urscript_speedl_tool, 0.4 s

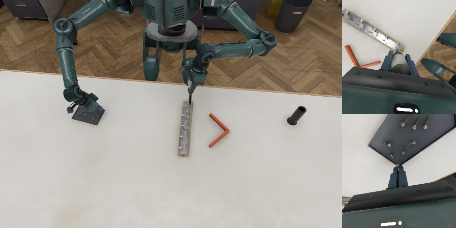R -399 996 644, 26 94 24, -68 1 73, 3. L 63 861 666, -25 97 -5, -21 0 98, 32. Base. Camera 1035, -3 86 52, 100 3 0

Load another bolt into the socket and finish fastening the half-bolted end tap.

speedl(in_tool([-0.074, -0.109, -0.004, -0.15, 0.38, -0.54]), a=5) # right
rq_move(255) # right
speedl(in_tool([-0.001, 0.001, 0.006, 0.00, 0.00, 0.00]), a=5) # left
rq_move(255) # left
set_base([0.000, 0.000, 0.000])
